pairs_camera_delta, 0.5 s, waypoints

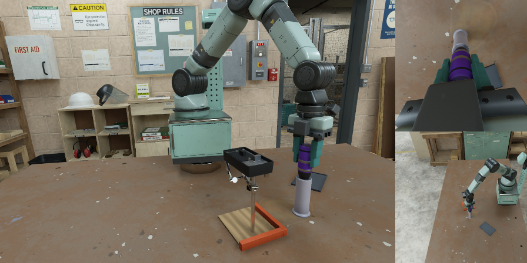R 297 77 577, 4 97 24, -56 -18 81, 36. Camera 391, -4 -97 -24

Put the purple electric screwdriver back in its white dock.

position x=-1 y=+0 z=+1 rotation rx=+0.1 ry=-0.1 rz=+0.0 grip=+24
